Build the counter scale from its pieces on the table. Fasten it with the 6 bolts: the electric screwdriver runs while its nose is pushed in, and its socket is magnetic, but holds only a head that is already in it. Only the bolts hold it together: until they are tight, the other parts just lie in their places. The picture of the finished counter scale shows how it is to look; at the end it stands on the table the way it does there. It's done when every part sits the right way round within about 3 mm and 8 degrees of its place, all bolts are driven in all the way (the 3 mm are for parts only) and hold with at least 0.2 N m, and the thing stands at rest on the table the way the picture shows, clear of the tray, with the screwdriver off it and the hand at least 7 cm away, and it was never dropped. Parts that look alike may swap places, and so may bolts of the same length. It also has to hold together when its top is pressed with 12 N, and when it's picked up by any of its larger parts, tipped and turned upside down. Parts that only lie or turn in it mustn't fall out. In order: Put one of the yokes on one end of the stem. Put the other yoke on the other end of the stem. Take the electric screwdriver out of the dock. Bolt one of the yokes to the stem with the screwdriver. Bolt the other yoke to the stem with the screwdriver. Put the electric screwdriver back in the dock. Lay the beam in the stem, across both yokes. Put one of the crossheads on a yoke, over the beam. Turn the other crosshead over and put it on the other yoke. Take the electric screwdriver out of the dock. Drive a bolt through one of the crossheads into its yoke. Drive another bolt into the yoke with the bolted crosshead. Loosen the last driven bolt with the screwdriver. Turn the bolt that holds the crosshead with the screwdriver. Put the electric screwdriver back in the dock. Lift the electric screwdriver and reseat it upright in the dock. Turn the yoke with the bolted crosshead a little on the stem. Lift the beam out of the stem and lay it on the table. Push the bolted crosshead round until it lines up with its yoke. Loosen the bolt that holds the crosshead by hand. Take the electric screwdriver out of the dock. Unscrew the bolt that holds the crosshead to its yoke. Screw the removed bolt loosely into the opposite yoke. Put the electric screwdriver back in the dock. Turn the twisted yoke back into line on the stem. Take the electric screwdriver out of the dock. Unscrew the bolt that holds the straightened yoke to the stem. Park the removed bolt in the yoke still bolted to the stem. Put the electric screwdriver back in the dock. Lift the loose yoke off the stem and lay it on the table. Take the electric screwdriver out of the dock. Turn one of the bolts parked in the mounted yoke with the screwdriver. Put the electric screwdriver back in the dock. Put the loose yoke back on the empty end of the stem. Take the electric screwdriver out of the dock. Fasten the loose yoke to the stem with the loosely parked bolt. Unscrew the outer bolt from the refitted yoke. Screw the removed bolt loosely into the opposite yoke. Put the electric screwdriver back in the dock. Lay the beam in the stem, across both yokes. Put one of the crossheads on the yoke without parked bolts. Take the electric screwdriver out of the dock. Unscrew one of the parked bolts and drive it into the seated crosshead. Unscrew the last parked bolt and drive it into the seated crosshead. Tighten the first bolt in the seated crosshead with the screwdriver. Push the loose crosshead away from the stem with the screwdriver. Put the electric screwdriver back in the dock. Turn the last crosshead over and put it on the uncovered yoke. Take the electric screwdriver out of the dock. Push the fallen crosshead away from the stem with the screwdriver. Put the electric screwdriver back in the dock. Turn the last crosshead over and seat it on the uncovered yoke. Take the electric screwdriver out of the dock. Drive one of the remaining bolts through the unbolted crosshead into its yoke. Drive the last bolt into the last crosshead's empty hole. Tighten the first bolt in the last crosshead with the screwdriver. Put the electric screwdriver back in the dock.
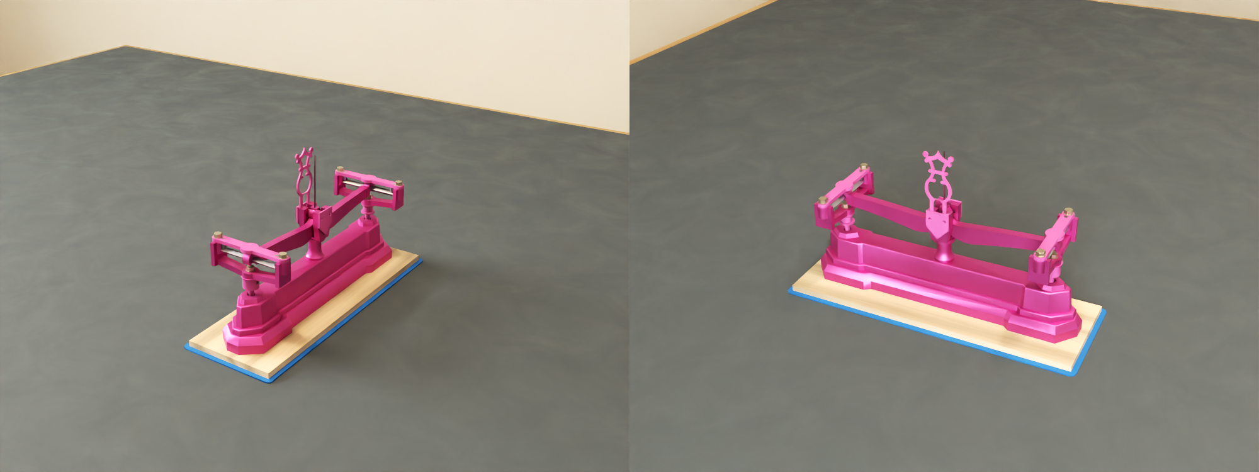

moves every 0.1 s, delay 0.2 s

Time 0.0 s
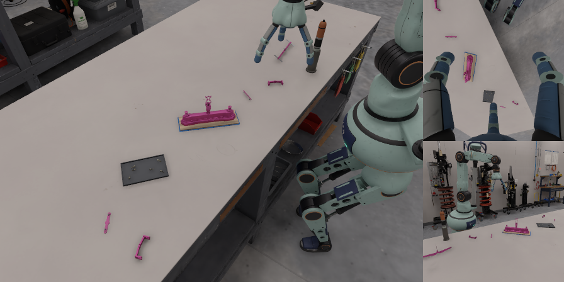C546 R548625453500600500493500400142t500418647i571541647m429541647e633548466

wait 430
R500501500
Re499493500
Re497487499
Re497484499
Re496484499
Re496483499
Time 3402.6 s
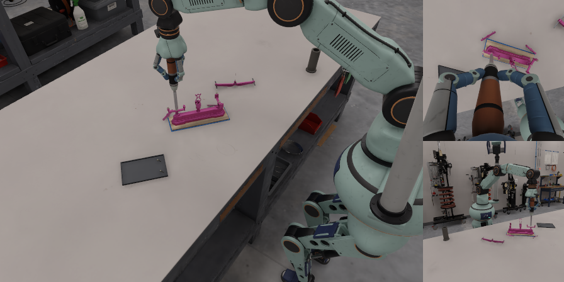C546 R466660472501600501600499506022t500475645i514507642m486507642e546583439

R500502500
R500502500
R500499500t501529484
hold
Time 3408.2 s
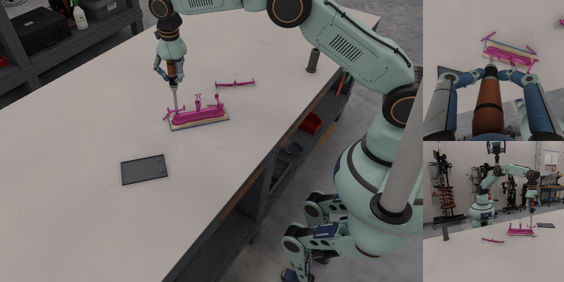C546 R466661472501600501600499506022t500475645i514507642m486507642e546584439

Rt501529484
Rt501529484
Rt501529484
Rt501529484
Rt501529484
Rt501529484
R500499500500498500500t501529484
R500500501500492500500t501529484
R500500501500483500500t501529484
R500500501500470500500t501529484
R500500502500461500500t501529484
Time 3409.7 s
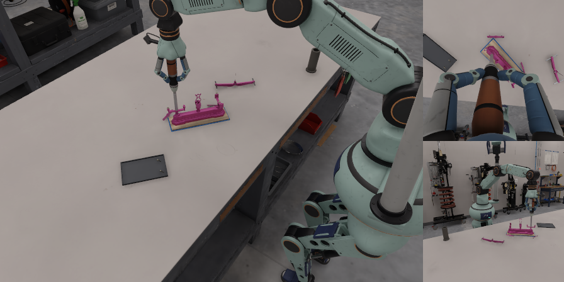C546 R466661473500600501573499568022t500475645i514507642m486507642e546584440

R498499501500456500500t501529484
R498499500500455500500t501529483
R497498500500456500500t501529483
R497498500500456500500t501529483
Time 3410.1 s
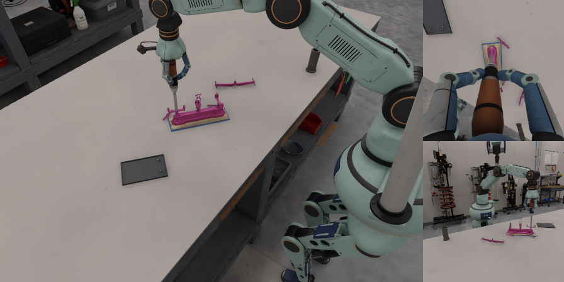C546 R465662473499600501514499599022t500475645i514507642m486507642e545585440

R498498499499456500500t501529483
R499498499499456500500
R499498498500455500500t501530483
R499498498500456500500
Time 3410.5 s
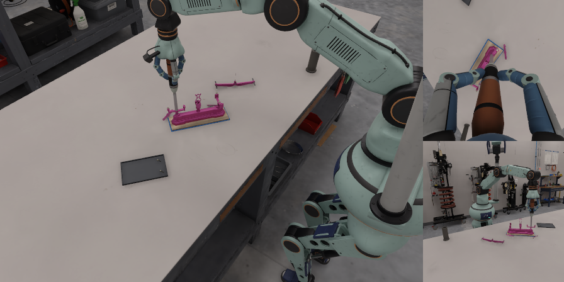C546 R464662473499600500449500586022t500475644i514507642m486507642e544587440

R499498498500456500500t501529483
R499498498500456500500t501529484
R500498497500455500500t501529484
R500498497500455500500t501529484
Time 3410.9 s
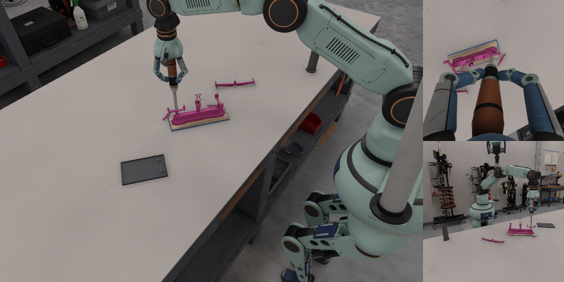C546 R463662473499600500410499543022t500475644i514507642m486507642e544587440

R501498497500456500500t501529483
R501498497500456500500t501529484
R501498498500456499500t501529484
R502499498500456499500t501529484
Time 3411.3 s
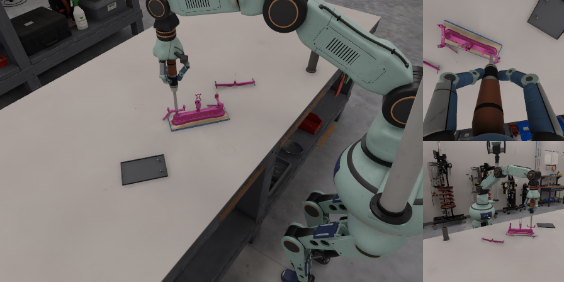C546 R463662471499600499403499476022t500475644i514507642m486507642e544587440

R502498498500456500500t501529483
R502498498500455500500
R502499499500456500500t501529484
R502499499500456500500t501529484
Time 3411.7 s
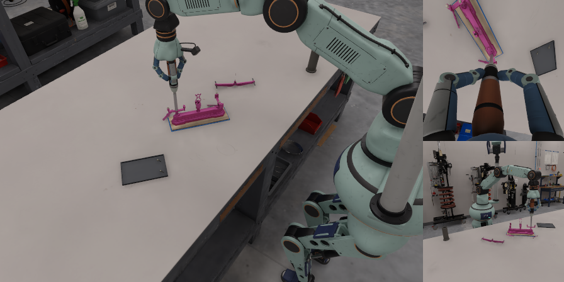C546 R464662471500600499446499416022t500475644i514507642m486507642e544586439

R503499500500456499500t501528484
R503499500500458499500
R502499500500467500500t501529484
R502499500500477500500t501529484
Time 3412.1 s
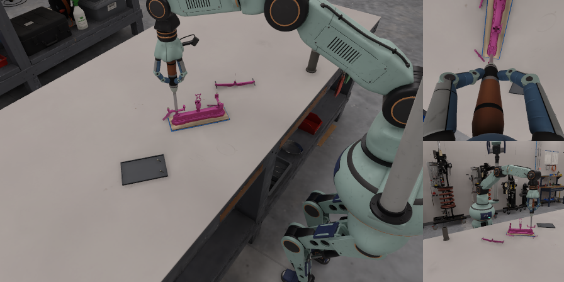C546 R465662470501600499511499401022t500475644i514507642m486507642e544586439

R501499500500487500500t501529484
Rt501528484
hold
Rt501529484
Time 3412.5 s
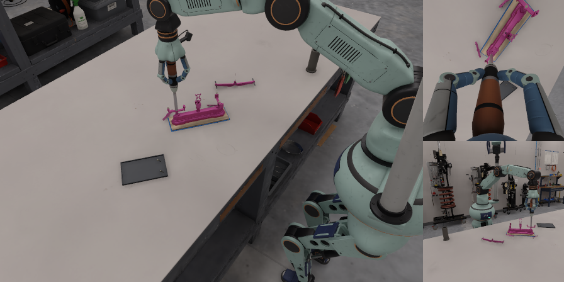C546 R465662470501600500540499408022t500475644i514507642m486507642e545585439

Rt501529484
Rt501529484
Rt501529484
Rt501529484i479481482
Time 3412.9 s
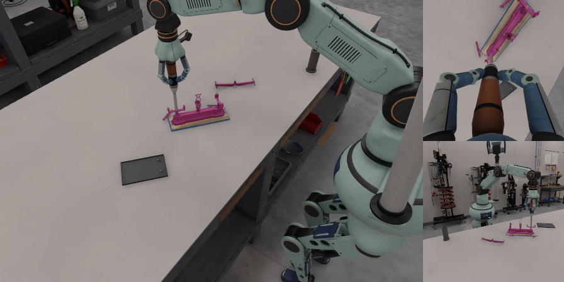C546 R465662470501600500540499408022t500475644i514507642m486507642e545585439

Rt501529484
Rt501529484
Rt501529484
Rt501529484
Rt501529484
Rt501529484
Rt501529484
Rt501529484
Rt501529484
Rt501529484
Rt501529484
Rt501529484
Rt501529484
Rt501529484
Rt501529484
Rt501529484
Rt501529484
Rt501529484
Rt501529484
Rt501529484
Rt501529484
Rt501529484
Rt501529484
Rt501529484
Rt501529484
Rt501529484
R501497500t501529484
R501495500t501529484
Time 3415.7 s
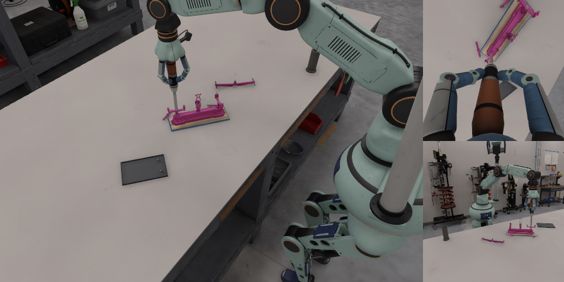C546 R465662470501600500540499408022t500475644i514507642m486507642e545585439

R501492500t501529484
R501489500500502500500
R500489500500506500500
R499490500500511500500
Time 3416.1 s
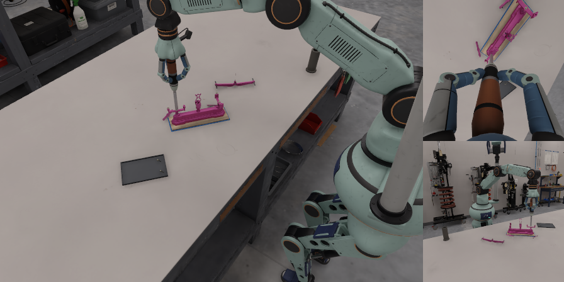C546 R466659470501600500539499408022t500475644i514507642m486507642e545584439

R498492499500517500500
R498495499500524500500
R499498499501529500500
R499499499501531500500
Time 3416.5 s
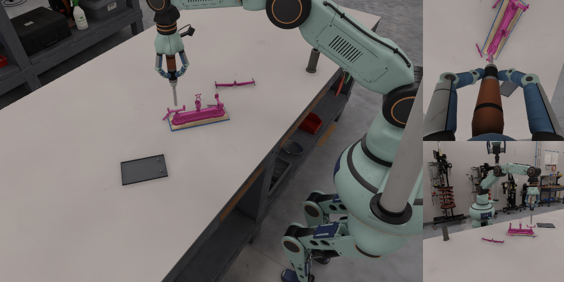C546 R465656470501600499514499401022t500475644i514507642m486507642e545584439

R499500499500533500500t501529484
R499501500500533501500
R499500500500533501500
R499499500500532500500
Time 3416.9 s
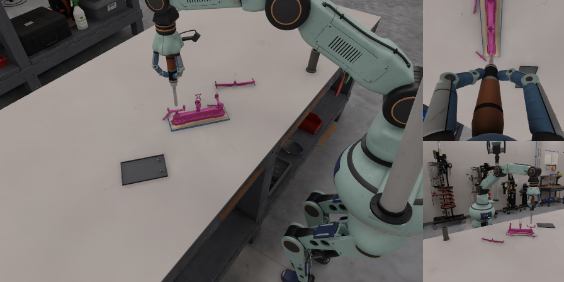C546 R464656470501600500465500406022t500475644i514507642m486507642e545584439

R499500500500532500500
R499500501500533501500t501529484
R499500501500533501500
R500499501500533500500
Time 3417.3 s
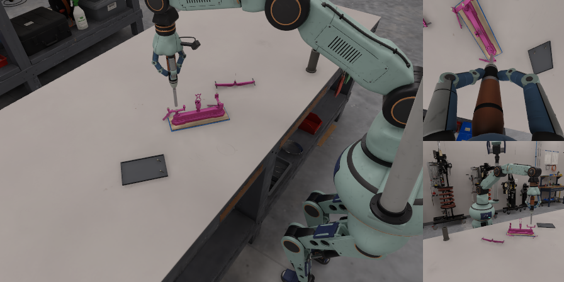C546 R464657470500600500424500434022t500475644i514507642m486507642e545585439

R500499501500533500500
R499500502500533501500t501529484
R500500502500533501500
R501500501500532500500
